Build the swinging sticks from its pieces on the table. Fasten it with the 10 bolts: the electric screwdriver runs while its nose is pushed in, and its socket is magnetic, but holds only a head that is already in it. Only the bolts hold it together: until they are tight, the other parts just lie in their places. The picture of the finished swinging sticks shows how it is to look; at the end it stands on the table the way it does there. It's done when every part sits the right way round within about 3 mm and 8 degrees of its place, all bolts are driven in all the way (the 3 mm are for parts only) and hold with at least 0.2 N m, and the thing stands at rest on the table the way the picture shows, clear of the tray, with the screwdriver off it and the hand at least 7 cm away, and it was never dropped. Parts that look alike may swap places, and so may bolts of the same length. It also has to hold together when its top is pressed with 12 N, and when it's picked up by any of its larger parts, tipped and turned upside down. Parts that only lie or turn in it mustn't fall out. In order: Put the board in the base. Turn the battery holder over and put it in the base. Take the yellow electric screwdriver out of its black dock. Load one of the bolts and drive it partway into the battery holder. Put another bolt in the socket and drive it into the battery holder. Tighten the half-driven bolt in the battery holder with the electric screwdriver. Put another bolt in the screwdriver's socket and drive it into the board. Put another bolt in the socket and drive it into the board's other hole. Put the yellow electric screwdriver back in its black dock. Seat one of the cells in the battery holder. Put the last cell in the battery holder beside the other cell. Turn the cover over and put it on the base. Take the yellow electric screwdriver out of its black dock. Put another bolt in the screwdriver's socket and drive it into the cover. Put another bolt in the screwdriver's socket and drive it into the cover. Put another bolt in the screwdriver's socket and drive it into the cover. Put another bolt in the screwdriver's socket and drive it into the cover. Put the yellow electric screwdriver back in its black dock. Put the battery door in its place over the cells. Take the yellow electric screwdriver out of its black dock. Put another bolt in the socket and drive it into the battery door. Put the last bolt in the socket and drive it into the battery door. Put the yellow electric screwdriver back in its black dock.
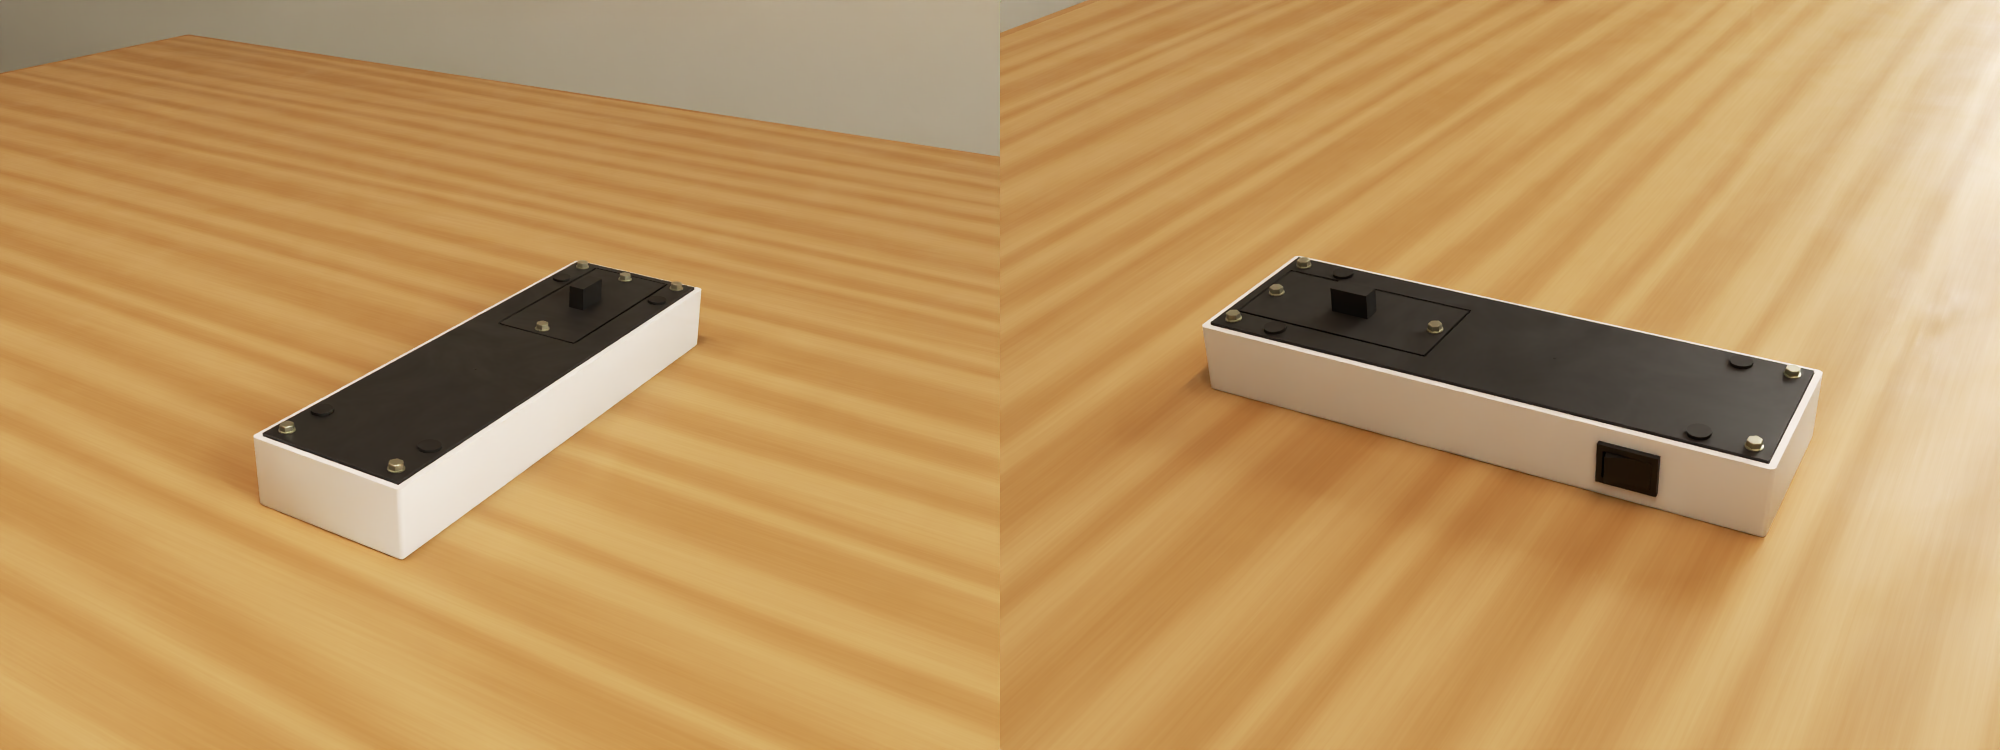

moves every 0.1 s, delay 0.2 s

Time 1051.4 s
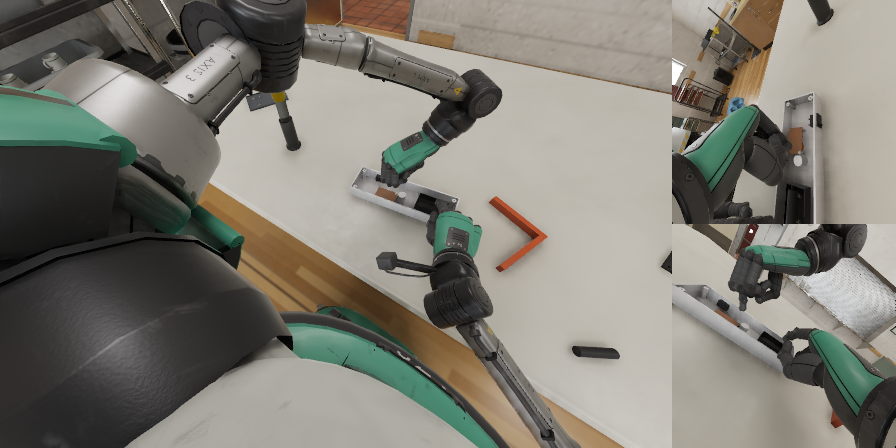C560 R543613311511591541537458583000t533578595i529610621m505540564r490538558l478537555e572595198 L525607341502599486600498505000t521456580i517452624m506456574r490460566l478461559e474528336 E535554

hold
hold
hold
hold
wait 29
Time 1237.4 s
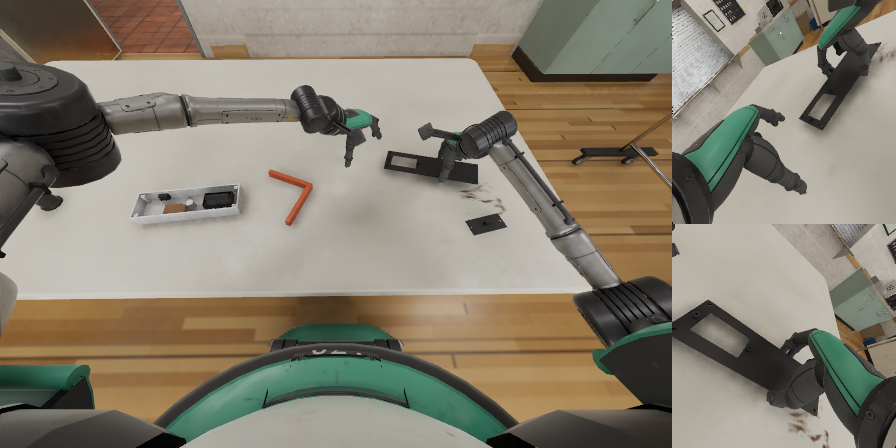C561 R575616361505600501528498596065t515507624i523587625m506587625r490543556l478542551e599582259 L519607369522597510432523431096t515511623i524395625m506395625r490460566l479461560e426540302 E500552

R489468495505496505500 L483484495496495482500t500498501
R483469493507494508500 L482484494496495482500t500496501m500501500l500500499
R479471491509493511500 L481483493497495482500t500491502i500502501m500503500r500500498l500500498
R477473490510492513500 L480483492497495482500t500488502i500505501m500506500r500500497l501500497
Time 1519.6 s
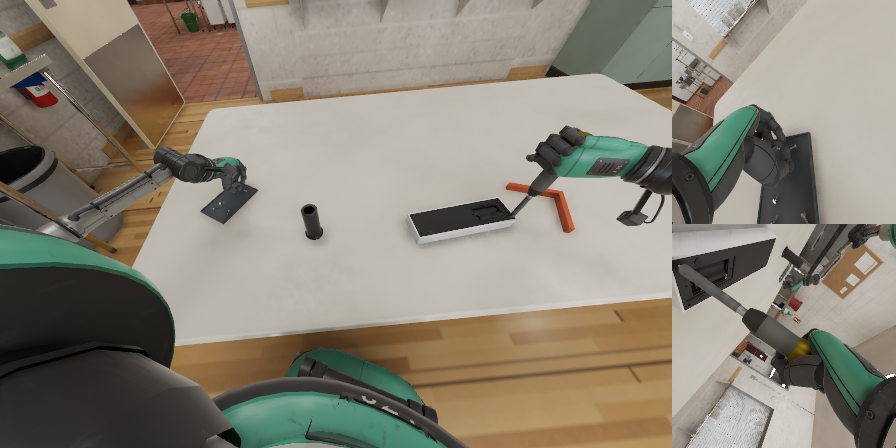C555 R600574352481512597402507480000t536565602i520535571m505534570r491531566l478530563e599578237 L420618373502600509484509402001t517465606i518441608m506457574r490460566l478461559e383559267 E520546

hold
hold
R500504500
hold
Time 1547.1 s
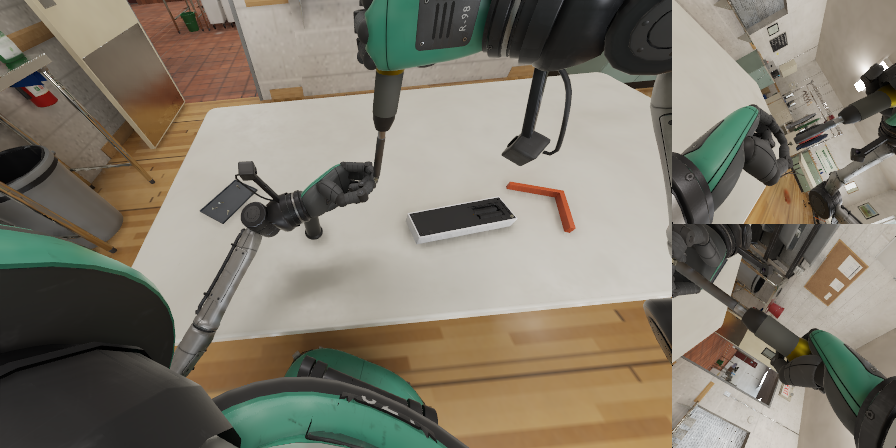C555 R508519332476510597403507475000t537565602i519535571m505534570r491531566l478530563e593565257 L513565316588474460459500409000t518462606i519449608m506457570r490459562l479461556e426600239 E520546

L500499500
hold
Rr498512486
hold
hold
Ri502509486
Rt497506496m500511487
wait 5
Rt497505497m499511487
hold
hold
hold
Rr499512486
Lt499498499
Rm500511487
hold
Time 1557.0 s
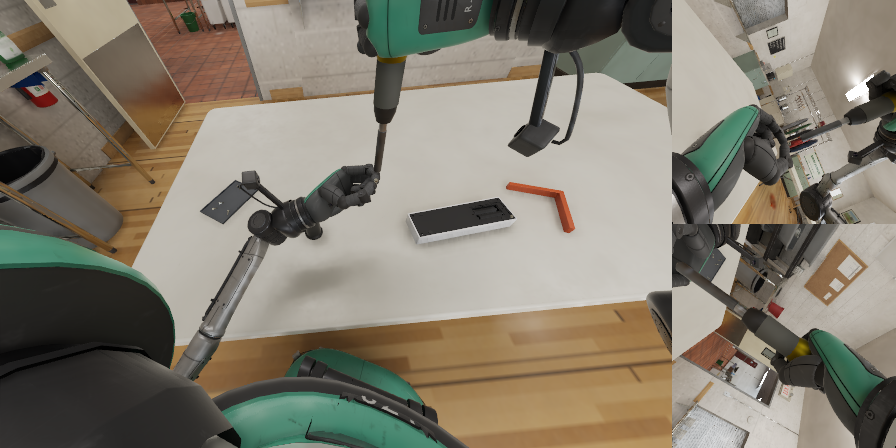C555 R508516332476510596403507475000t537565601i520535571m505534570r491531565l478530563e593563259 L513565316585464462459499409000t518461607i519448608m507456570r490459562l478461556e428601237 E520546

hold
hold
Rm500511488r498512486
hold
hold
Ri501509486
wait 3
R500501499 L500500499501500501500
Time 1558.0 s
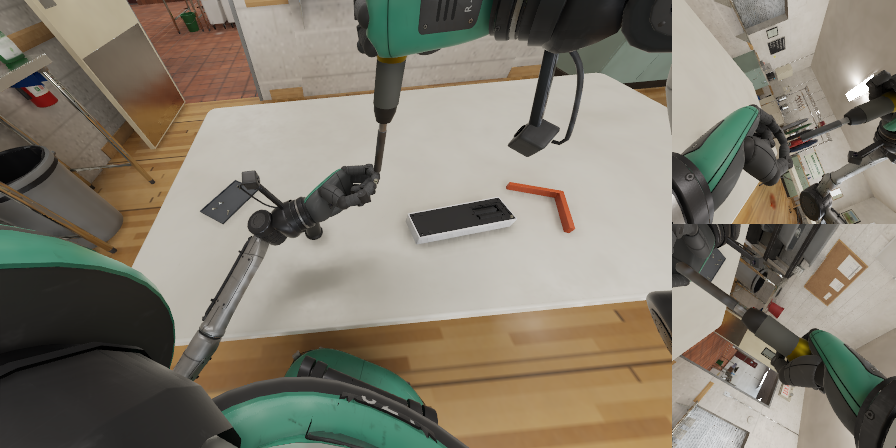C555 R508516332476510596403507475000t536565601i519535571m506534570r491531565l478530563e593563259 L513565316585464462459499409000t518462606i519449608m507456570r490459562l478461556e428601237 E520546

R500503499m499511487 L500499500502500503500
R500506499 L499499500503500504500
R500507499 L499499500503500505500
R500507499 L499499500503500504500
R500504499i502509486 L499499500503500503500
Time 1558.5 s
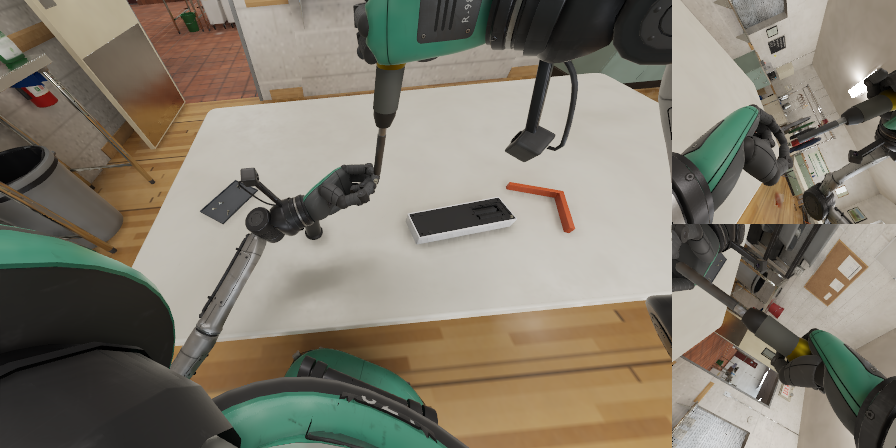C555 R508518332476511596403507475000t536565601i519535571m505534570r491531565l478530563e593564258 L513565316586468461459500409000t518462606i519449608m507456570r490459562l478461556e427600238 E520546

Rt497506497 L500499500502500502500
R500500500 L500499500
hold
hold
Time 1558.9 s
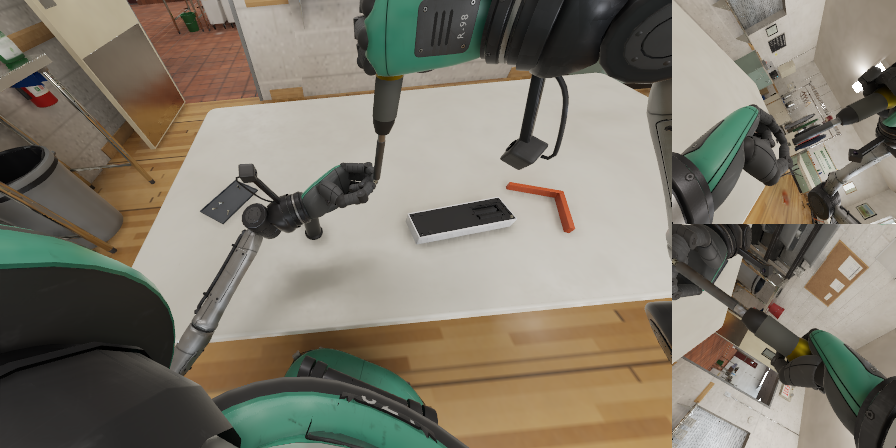C555 R508520332476510596403507475000t536565601i520535571m505534570r491531565l478530563e593566257 L513565316588473460459501409000t518462606i519449608m507456570r490459562l478461556e425600239 E520546

Rm500511487
hold
hold
hold
hold
hold
Rt498505497r499512487
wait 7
Rr499512486
hold
hold
hold
hold
hold
Rr498512486
Li501502498
hold
hold
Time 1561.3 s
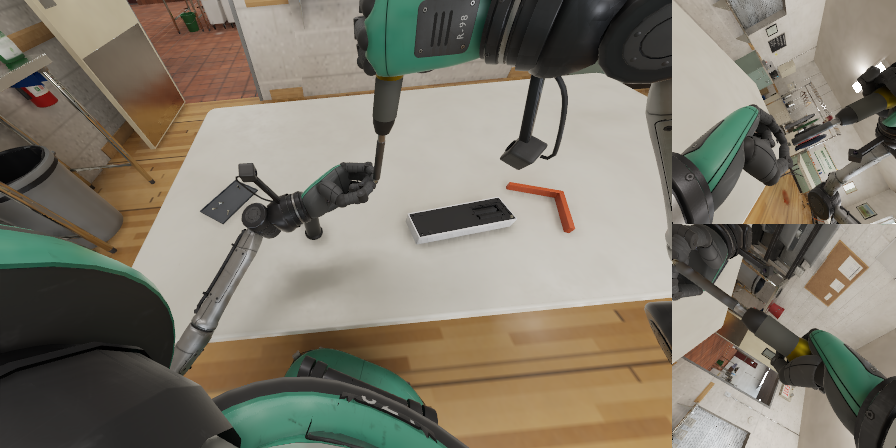C555 R508520332476510596403507475000t536565602i520535571m505534570r491531566l478530563e593566257 L513565316588473460459501409000t518462606i519449608m507456570r490459562l478461556e425600240 E520546

Li500502499
hold
R500500499
R500501499 Lt500499500
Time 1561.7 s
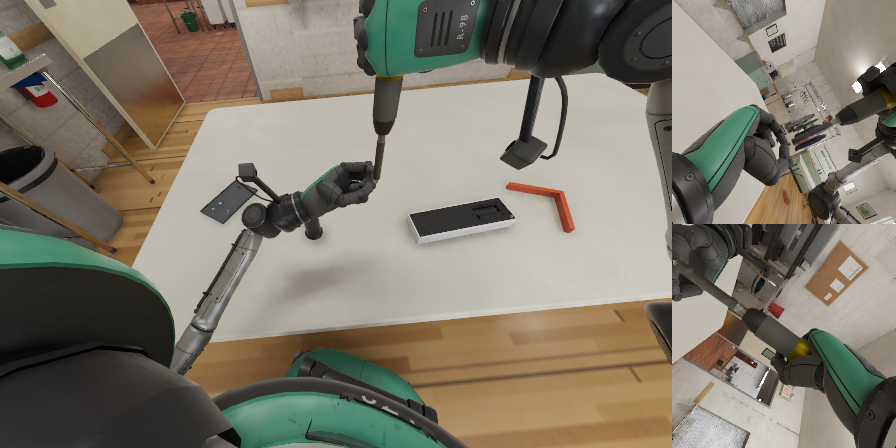C555 R508520332476510596403507475000t536565602i520535571m505534570r491531566l478530563e593566257 L513565316588473460459501409000t518462606i520449608m507456570r490459562l478461556e425600240 E520546

R500502500
hold
R500501500
hold
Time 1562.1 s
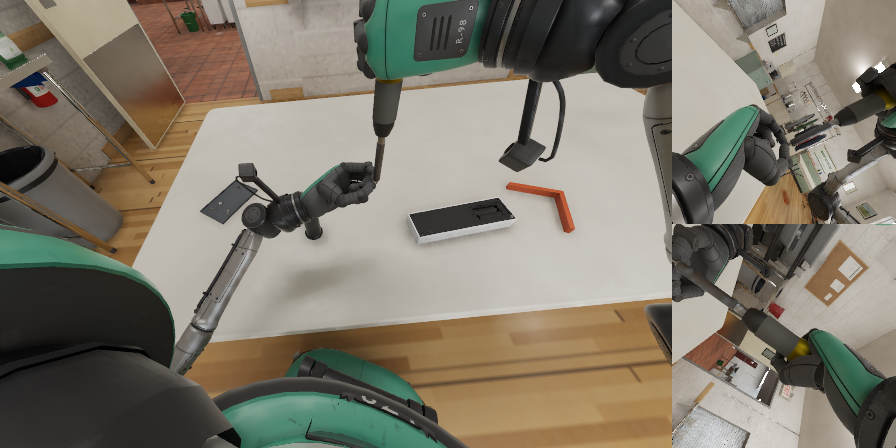C555 R508521332476510596403507475000t536565602i520535571m505534570r491531566l478530563e594566256 L513565316588473460459501409000t518462606i519449608m507456570r490459562l478461556e425600240 E520546

R500501499
hold
Rr499512486
R500499500
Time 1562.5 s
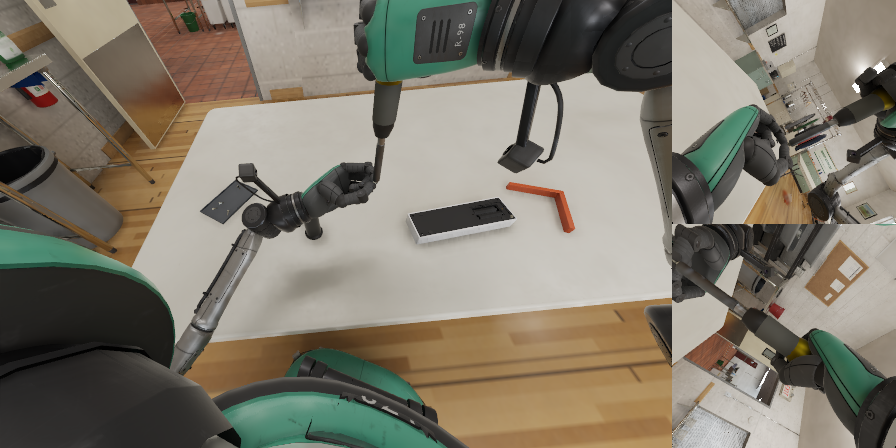C555 R508521332476511596403507475000t536565602i520535571m505534570r491531566l478530563e594566256 L513565316588473460459501409000t517462606i519449608m507456570r490459562l478461556e425600240 E520546

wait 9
Lr500500501
Lm500500501l501500501
Li500501499
hold
hold
hold
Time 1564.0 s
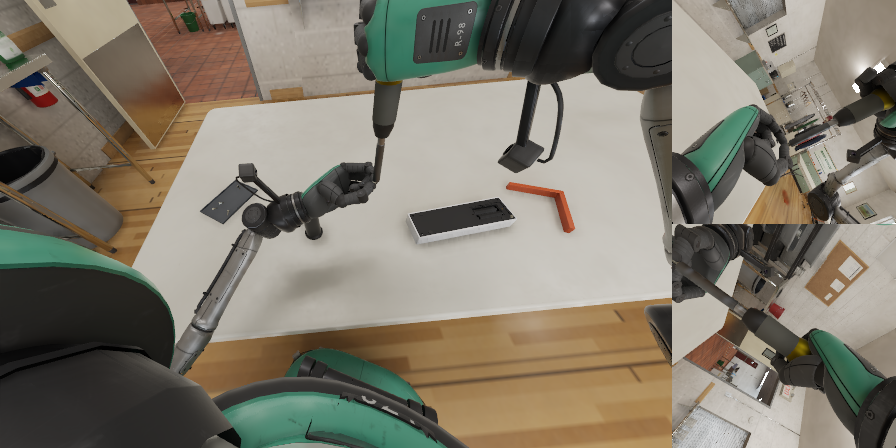C555 R508521332476511596403507475000t536565602i520535571m505534570r491531566l478530563e594566256 L513565316588473460459501409000t517462606i519448608m507456571r490459563l479461557e425600240 E520546

R500498499 Lm500500501
R500496499
R500493499r498512486
R500489500
R500488500
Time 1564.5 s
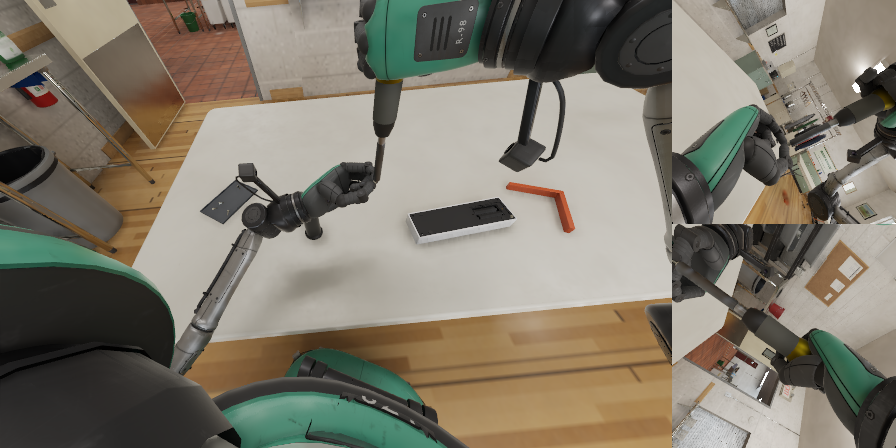C555 R508520332476511596403507475000t536565602i520535571m505534570r491531566l478530563e594566256 L513565316588473460459501409000t518461606i519448608m507456572r490459563l479461557e425600240 E520546

R500489500 Lr500500501
R500493499l499508482
hold
hold
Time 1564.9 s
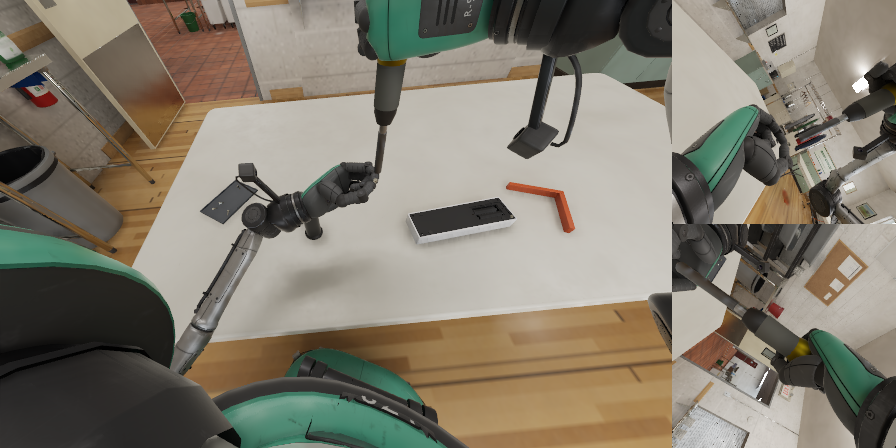C555 R508516332476510596403508475000t536565602i520535571m505534570r491531566l478530563e593564258 L513565316588473460459501409000t518461606i519448608m507456572r490459564l479461557e425600240 E520546

hold
hold
L500500500
R500499500
Rm500511486l500509482
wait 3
Rr499512486
Li500502499r500500499
Lm500500499
Ll500500499
Ri501509486 Lr500500499
Rm499511487
Lm500500499
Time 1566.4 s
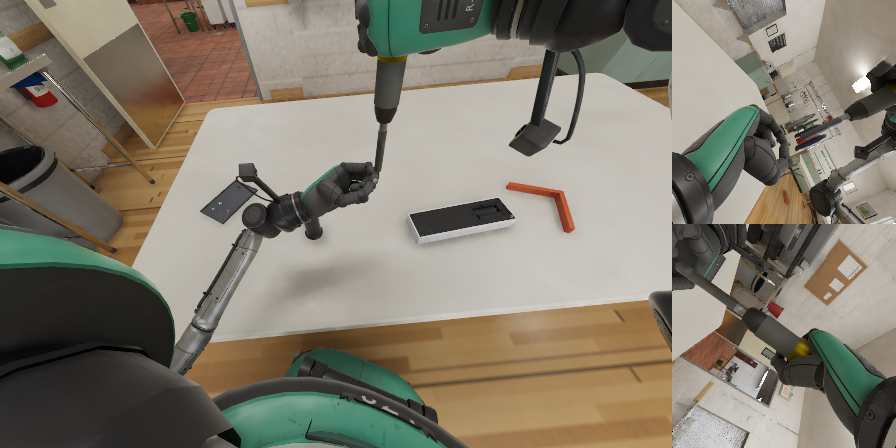C555 R508516332476510596403507475000t536565602i520535571m506534570r491531566l478530563e593563259 L513565316588473460459501409000t518461606i519448608m507456571r490459563l479461557e425600240 E520546

hold
hold
hold
Rm500511487
hold
Ri502509486
hold
hold
hold
Lt500498499
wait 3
Rt497505498
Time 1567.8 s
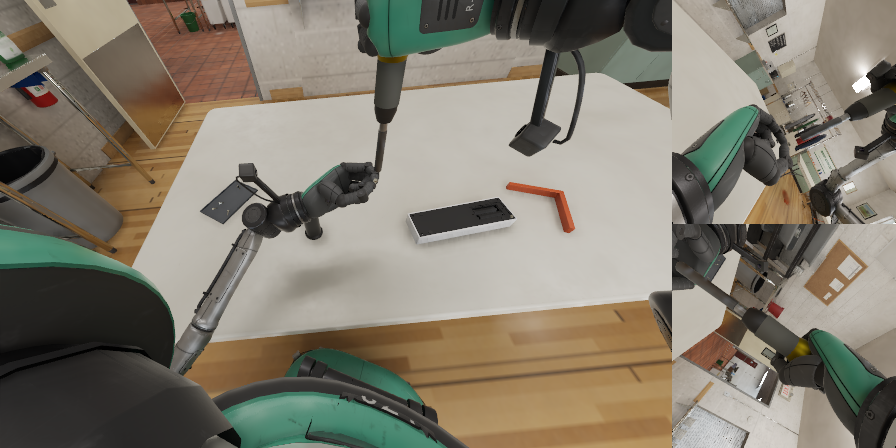C555 R508516332476510596403507475000t536565602i520535571m505534570r491531566l478530563e593563259 L513565316588473460459501409000t518461606i519448608m507456570r490459563l479461557e425600240 E520546

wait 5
Rt497506496
hold
hold
hold
hold
Rr498511485
hold
R500500499499501500500
R501501499499503500500
R502502500500506500500
R503504500500509499500m500511488
R504506500499511499500t498505497r499512486
R504507500499512500500
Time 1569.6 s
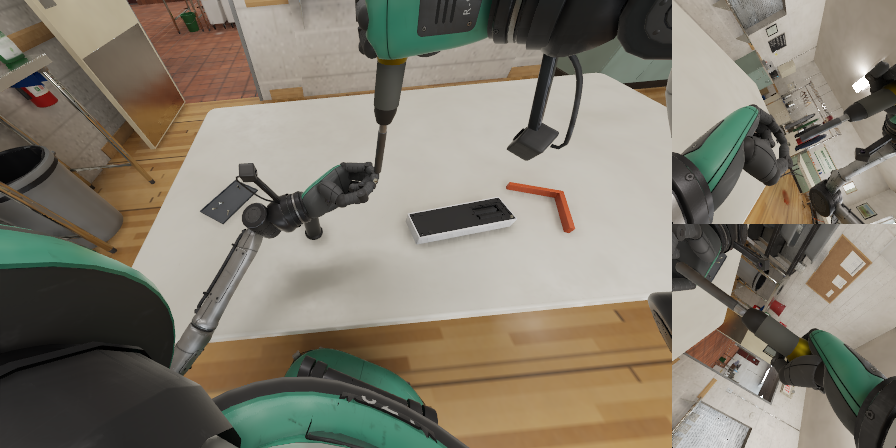C555 R509517332480510597402507479000t536565602i520535571m505534570r491531565l478530563e593564258 L513565316588473460459501409000t518461606i519448608m507456570r490459563l479461557e425600240 E520546

R503505500500511500500
R503503499500508500500
R502501499500505500500 L500499499
R501500499499502500500
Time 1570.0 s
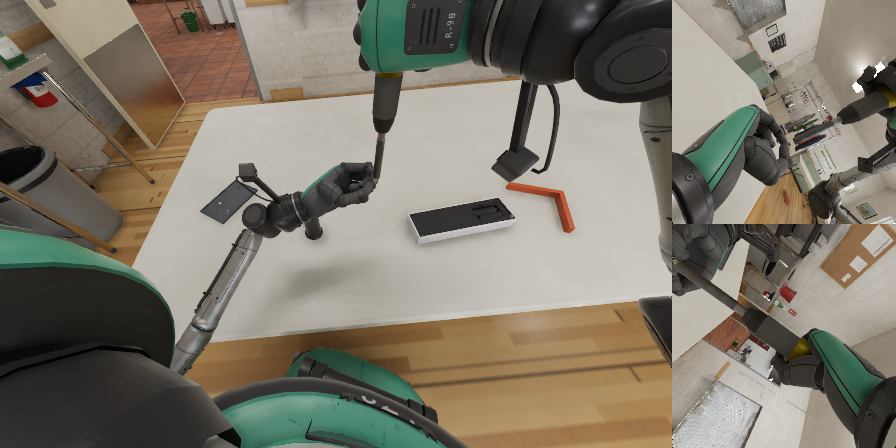C555 R511520332495510599400508494000t537565602i520535571m506534570r491531565l478530563e592565258 L513565316588473460459501409000t518461606i519448608m507456570r490459563l479461557e425600240 E520546

hold
hold
hold
Rm499511487
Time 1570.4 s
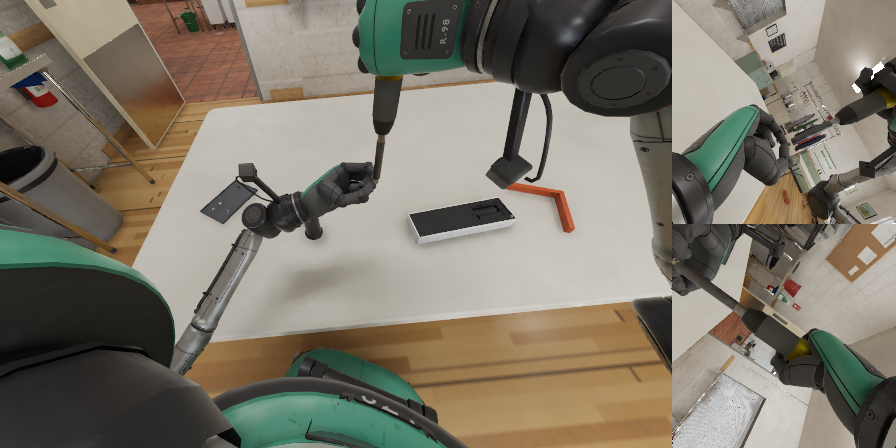C555 R512520332499510599400508499000t537565602i520535571m506534570r491531565l478530563e591566258 L513565316588473460459501409000t518461606i519448608m507456570r490459563l479461557e425600240 E520546

hold
hold
hold
hold
hold
hold
Rr498512487
hold
hold
hold
Rt497505497
hold
Rm500511487
hold
hold
Rr499512487
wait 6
Rr499512486
R499500500
R499501499
R499502499
Ri501509486
R500501499
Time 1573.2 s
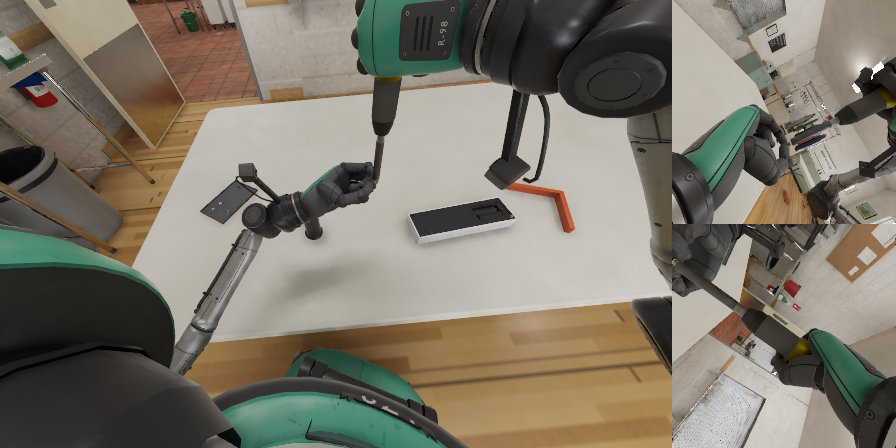C555 R512520332499510599400508498000t536565602i520535571m505534570r491531566l478530563e591566258 L513565316588473460459501409000t518461606i519448608m507456570r490459563l479461557e425600240 E520546

hold
R500501500
hold
R500501500
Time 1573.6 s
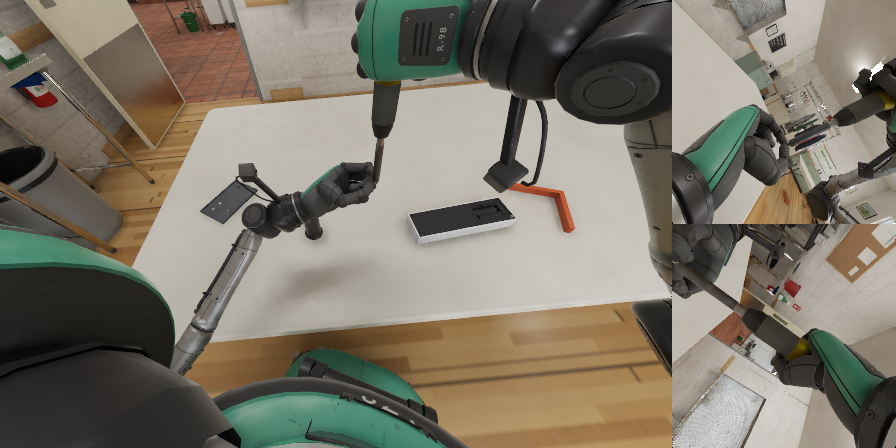C555 R512521332499510599400508498000t536565602i519535571m505534570r491531566l478530563e591566258 L513565316588473460459501409000t518461606i519448608m507456570r490459563l479461557e425600240 E520546

hold
R499501499i502509486
R500499499t498504498
R500499500
hold
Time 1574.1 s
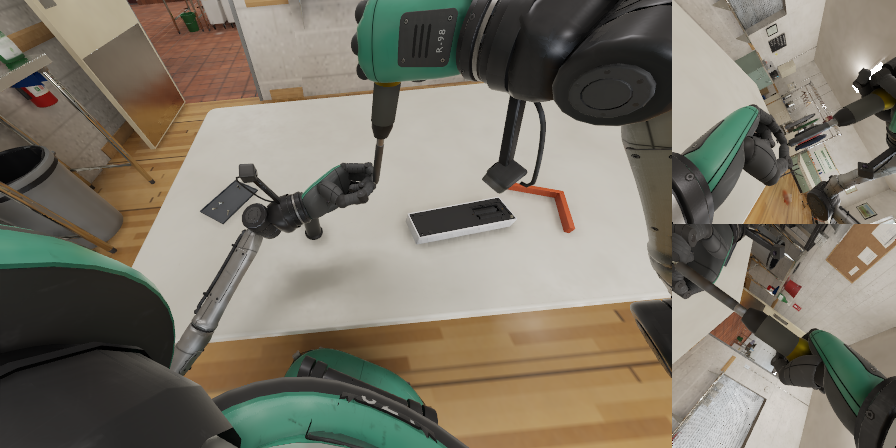C555 R512521332499511599400508498000t536565602i520535571m505534570r491531566l478530563e591567258 L513565316588473460459501409000t517461606i519448608m507456570r490459563l479461557e425600239 E520546

hold
hold
Rr498512486
hold
hold
Lt500499500
R499500500
Lm500500501
Rt498505497 Ll500500501
Lr500500501
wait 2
Rr499512486 Lm499500501
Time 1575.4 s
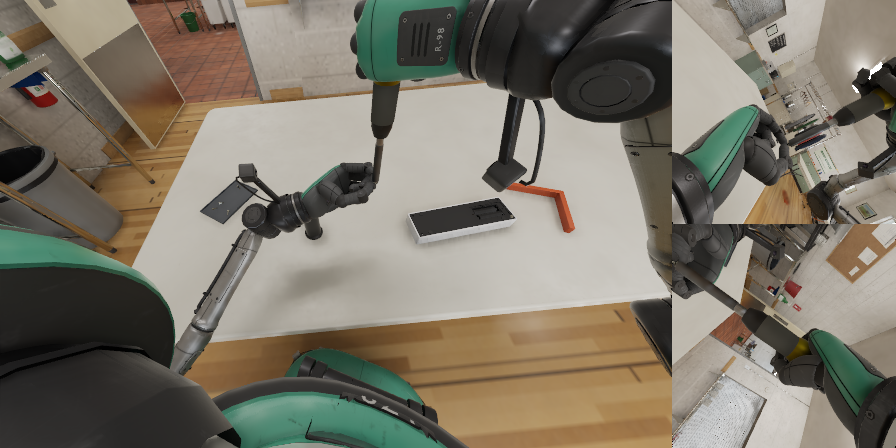C555 R511521332499511599400508498000t537565602i520535571m505534570r491531566l478530563e591566258 L513565316588473460459501409000t517461606i519448608m507456571r490459564l479461557e425600239 E520546

R500499499
R500497499
R500494500
R500490500
R500488499
R500489499
R500492500
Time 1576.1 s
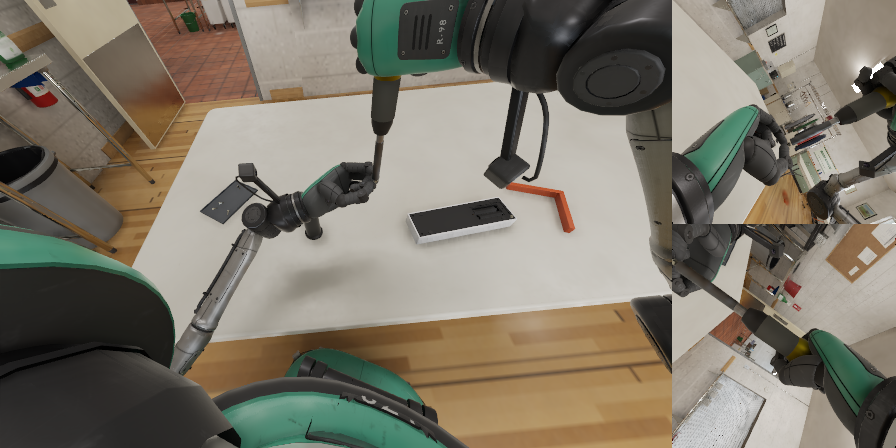C555 R511520332499511599400508498000t537565602i520535571m505534570r491531566l478530563e591565259 L513565316588473460459501409000t517461607i519448608m506457572r490459564l479461558e425600240 E520546

L500501500i500501499
hold
R500499499
hold
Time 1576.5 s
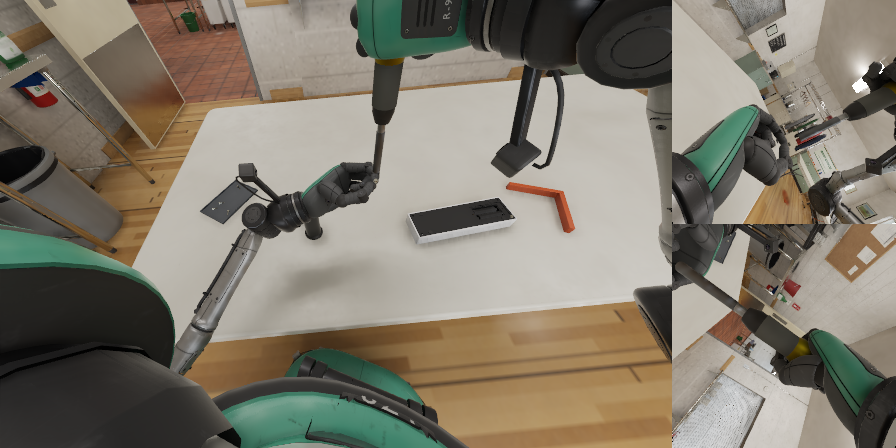C555 R511516332499510599400508498000t537565602i520535571m505534570r491531566l478530563e591563261 L513565316588473460459501409000t517461607i519448608m506457572r490459564l479461558e425600240 E520546

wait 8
Li500502499
Lt500499499
Lm500500499r500500499
Rt497506497 Ll500500499
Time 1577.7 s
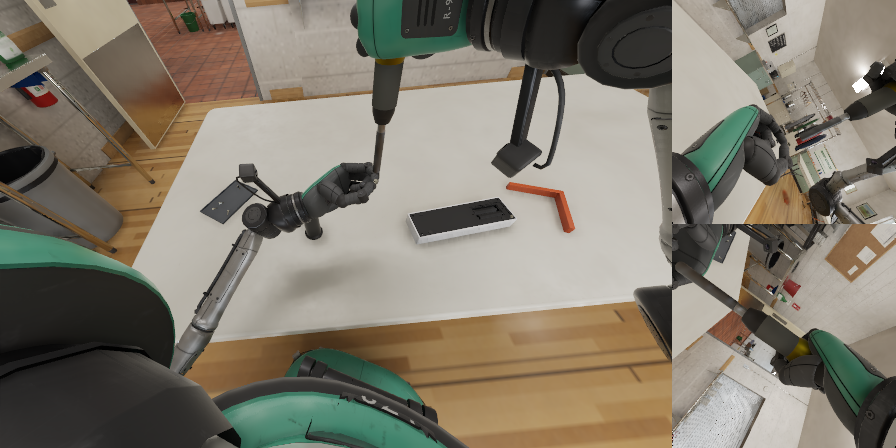C555 R511516332499510599400508498000t537565602i520535571m505534570r491531566l478530563e591563260 L513565316588473460459501409000t517461606i519448608m506456572r490459564l479461558e425600240 E520546

hold
hold
hold
hold
Lm500500499
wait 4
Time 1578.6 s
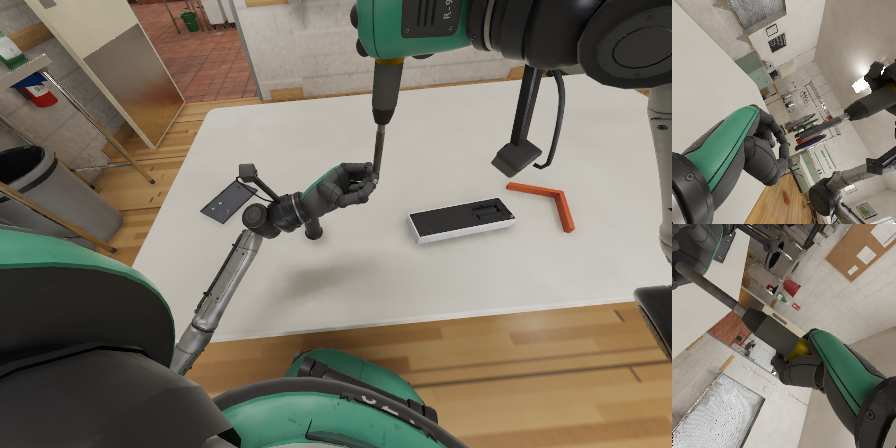C555 R511516332499510599400508498000t536565602i520535571m505534570r491531566l478530563e591563260 L513565316588473460459501409000t517461606i519449608m506456570r490459563l478461557e425600240 E520546

hold
hold
hold
hold
hold
Lt501498499
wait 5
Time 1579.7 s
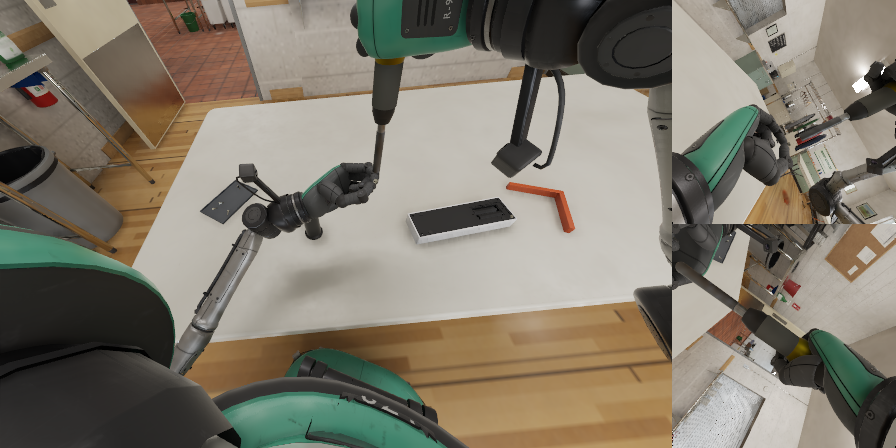C555 R511516332499510599400508498000t536565602i520535571m505534570r491531566l478530563e591563260 L513565316588473460459501409000t518461606i519449608m506456570r490459563l478461557e425600240 E520546

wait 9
R500500499499499500500
R499500499499497500500
R498501499499493500500
R497502499500490500500
R495503498500486500500t498506496
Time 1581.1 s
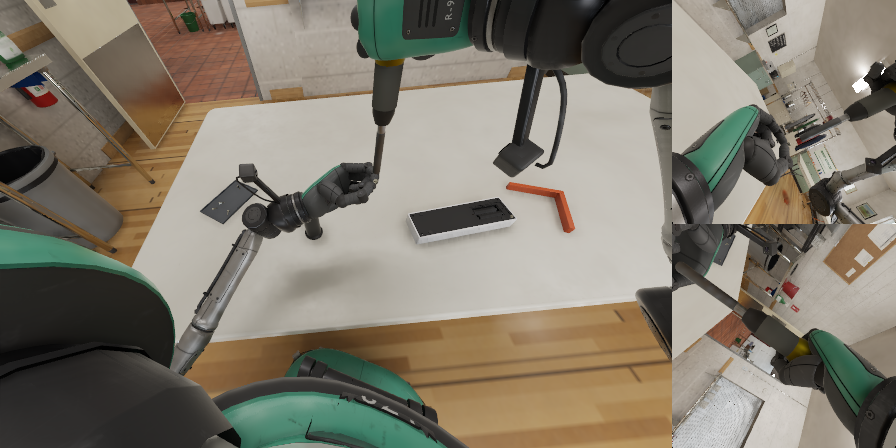C555 R511517332496511599400508496000t536565602i520535571m505534570r491531566l478530563e591563260 L513565316588473460459501409000t518461606i519449608m506456570r490459563l478461557e425600240 E520546

R494504497499483500500
R494504498499482500500
R493504498499482501500
R494503498500484501500 L500499499
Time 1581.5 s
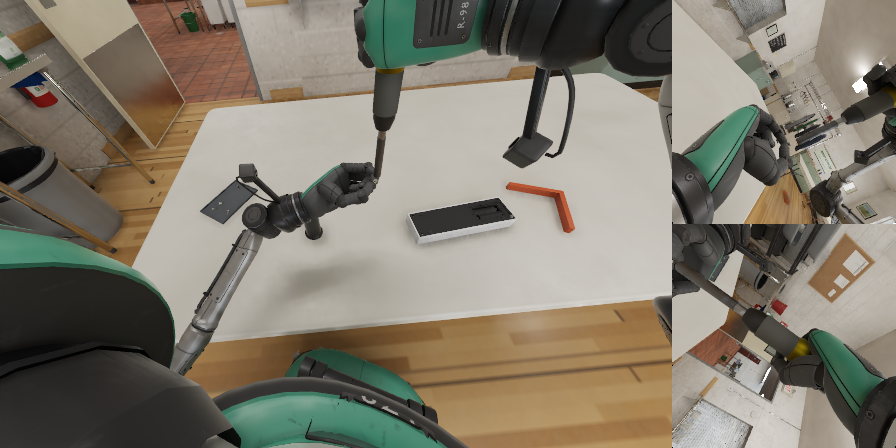C555 R508518331477511597403508476000t537565602i520535571m505534570r491531565l478530563e594564258 L513565316588473460459501409000t518461606i519449608m506456570r490459563l478461557e425600240 E520546

R495502498500486500500
R496501499500490500500
R497501499499494500500
R498501499499497500500r498512487
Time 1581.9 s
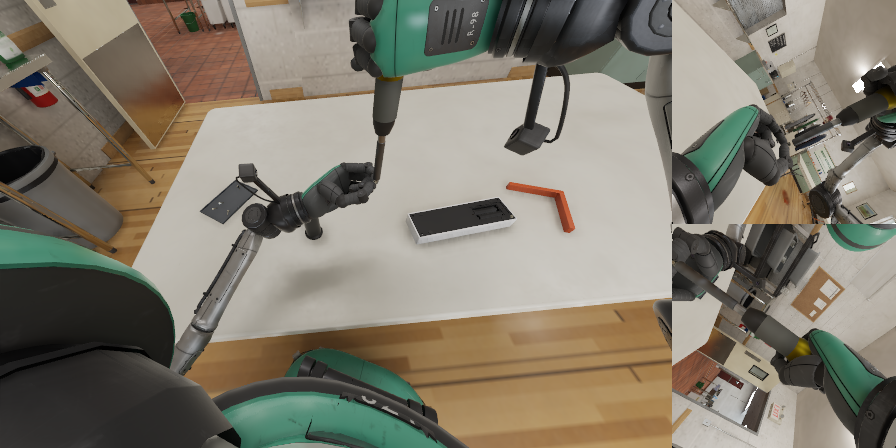C555 R506520330459510590410507458000t537565602i520535571m505534570r491531565l478530563e594564257 L513565316588473460459501409000t518461606i519449608m506456570r490459563l478461557e425600239 E520546

hold
hold
R500499500499500499500t497505497
Lt500499500
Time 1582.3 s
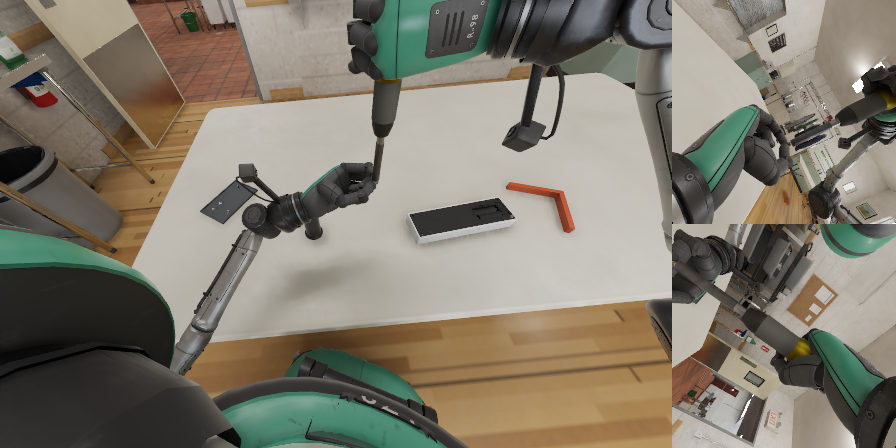C555 R505520330453510588412507453000t537565602i520535571m505534570r491531566l478530563e593565257 L513565316588473460459501409000t518461606i519449608m506456570r490459563l478461557e425600239 E520546

hold
hold
Lt500498499
hold
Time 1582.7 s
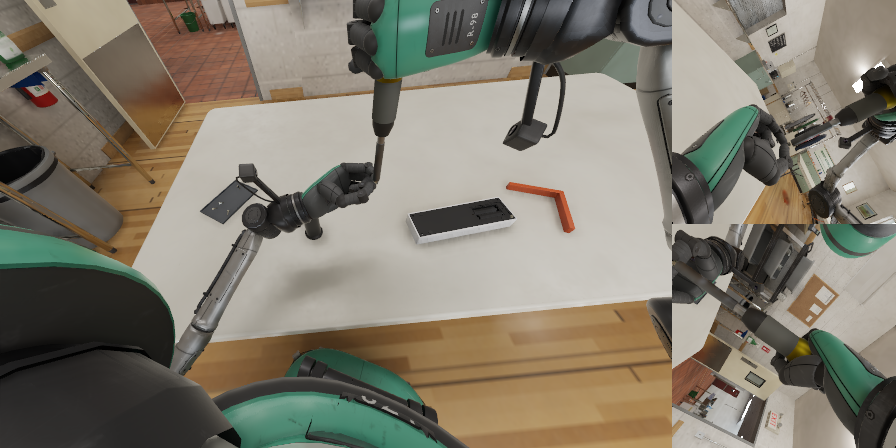C555 R505520330453511588412507452000t536565601i520535571m505534570r491531566l478530563e593565257 L513565316588473460459501409000t518462606i519449608m506456570r490459563l478461557e425600239 E520546

hold
Rr499512486
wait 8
Rt498504498
hold
hold
hold
hold
hold
Ri501509485
hold
hold
hold
hold
hold
hold
hold
R500500500500500500500i502509486
R500501500
hold
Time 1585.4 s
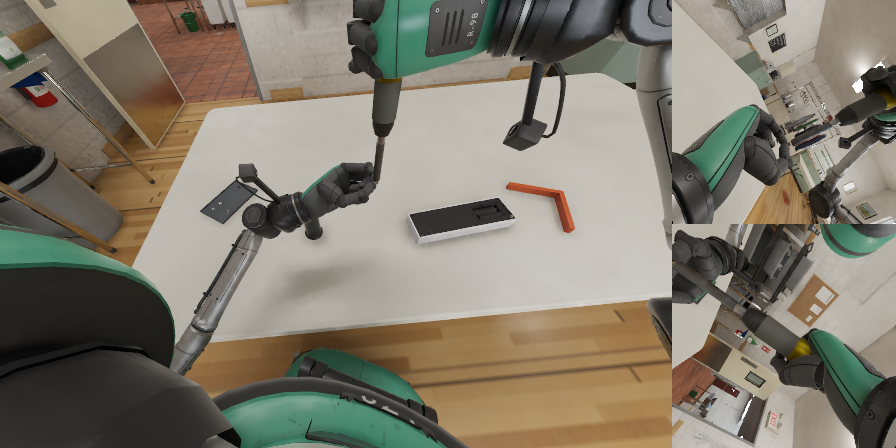C555 R505520330453511588412507453000t537565602i519535571m505534570r491531565l478530562e593565257 L513565316588473460459501409000t518461606i519449608m506456570r490459563l478461557e425600239 E520546

hold
R500500499
R500501500
R500501500
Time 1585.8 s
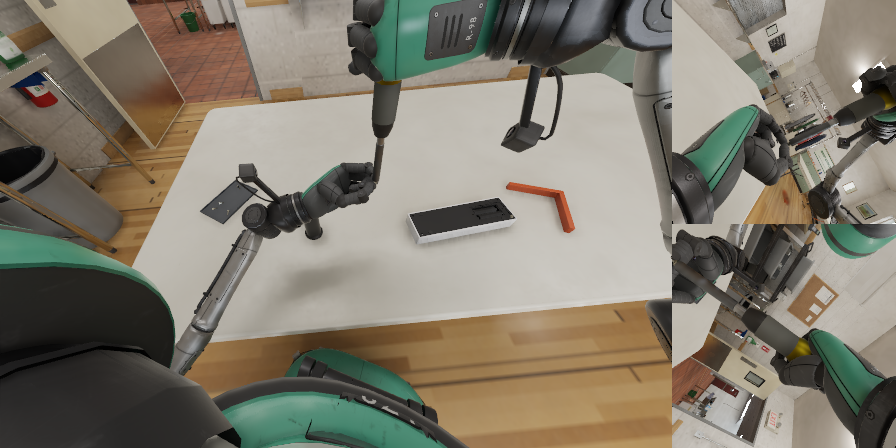C555 R505521330453510588412507453000t537565602i520535571m505534570r491531565l478530562e593565257 L513565316588473460459501409000t518461606i519449608m506456570r490459563l478461557e425600239 E520546

R500501500
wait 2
R500501499
hold
R500499499
hold
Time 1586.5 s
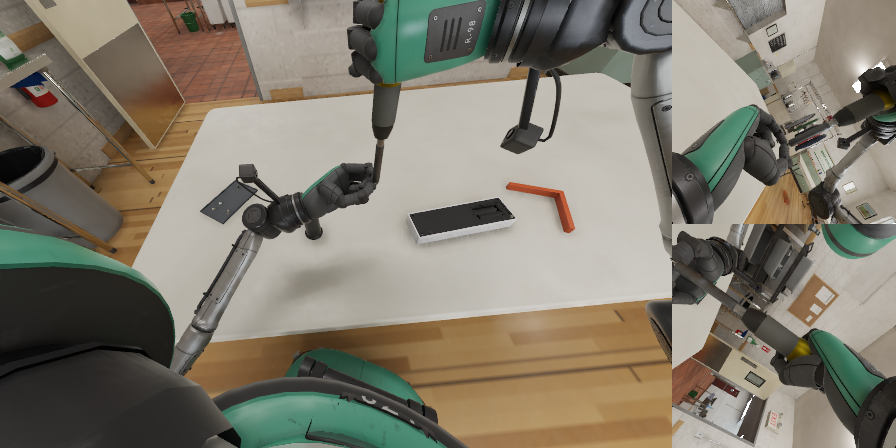C555 R505521330453510588412507453000t537565602i520535571m505534570r491531565l478530562e593565257 L513565316588473460459501409000t517461606i519449608m506456570r490459563l478461557e425600239 E520546

Rt497505497r499512487
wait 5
R499500499 Lt500499500
Lm500500501
hold
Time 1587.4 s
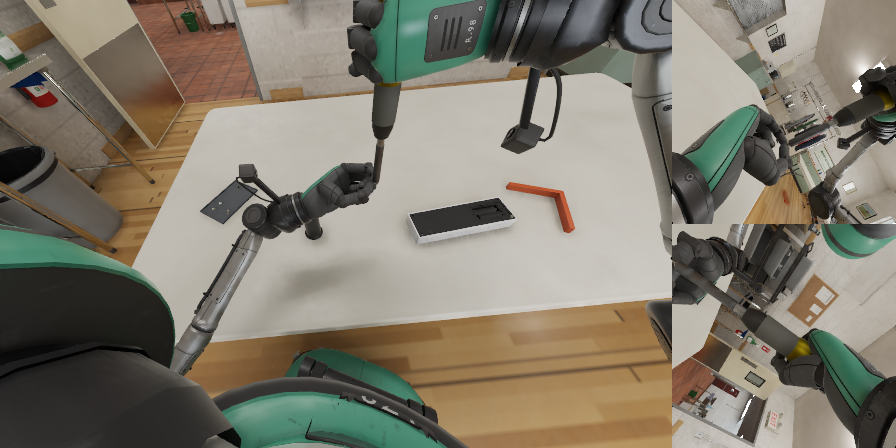C555 R505521330453510588412507453000t536565601i520535571m505534570r491531566l478530562e593565257 L513565316588473460459501409000t517461606i519448608m506456570r490459563l478461557e425600239 E520546

Ll500500501
Lm500500501r500500501
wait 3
R500498500 Lm500500501
R500496500
R500492499
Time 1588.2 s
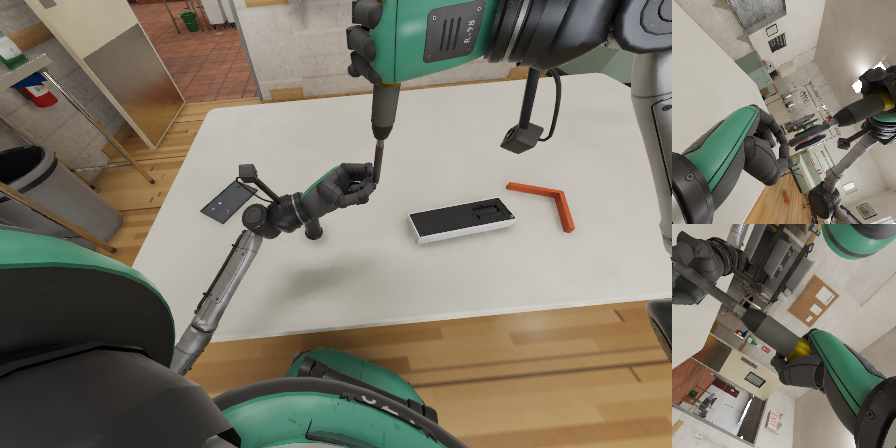C555 R504521330453510588412507452000t536565601i520535571m505534570r491531566l478530562e593565257 L513565316588473460459501409000t517461607i519449608m506457571r490459564l478461558e425600239 E520546

R500488499
R500487499
R500490500
L500501500
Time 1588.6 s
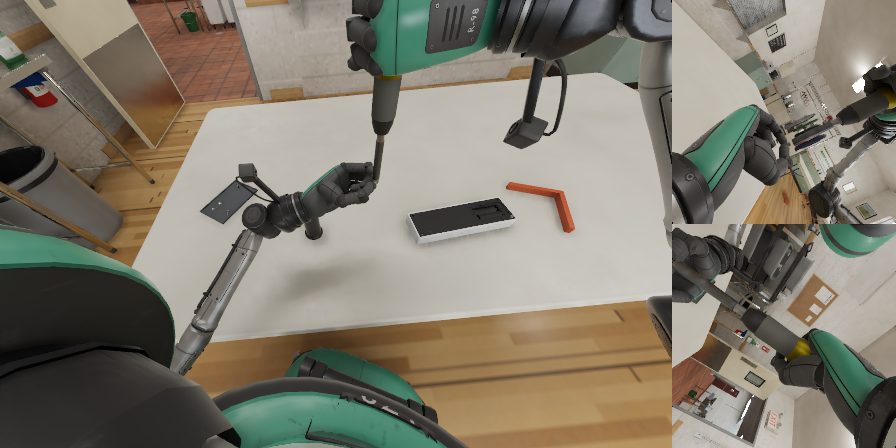C555 R504519330453510588412507452000t536565601i520535571m505534570r491531566l478530562e593564258 L513565316588473460459501409000t517461607i519448608m506457572r490459564l478461558e425600239 E520546

R501497500l500509482
hold
Rm500511487r498512486
R500499499
